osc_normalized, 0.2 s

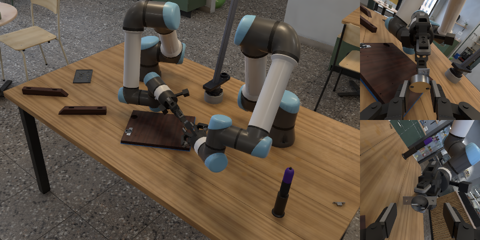R 419 128 917, 30 94 -18, 53 -1 85, 68. L 449 190 909, -51 -84 -19, -78 36 50, 32. Camera 1465 943 1866, -63 -50 -59, -64 77 4

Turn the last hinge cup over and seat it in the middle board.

[0.029, 0.071, -0.017, 0.000, 0.000, 0.000, -0.60, 0.000, 0.000, 0.000, 0.000, 0.000, 0.000, 0.49]
